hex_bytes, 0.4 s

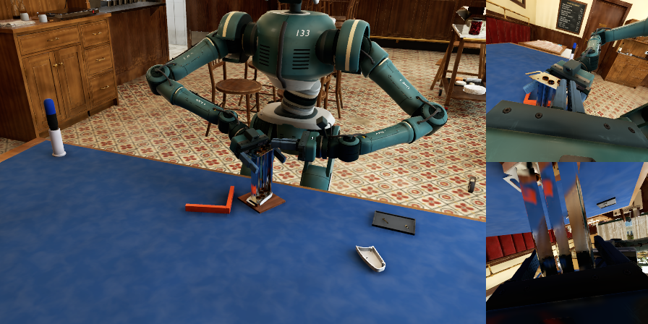R 83 532 1070, 60 34 -72, 77 1 64, 100. L 104 481 1101, -96 5 27, 27 -1 96, 5. Base. Camera 670, 1 44 90, 100 -1 0

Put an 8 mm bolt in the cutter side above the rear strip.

800800800800800800181800800800800800800D0D800800800
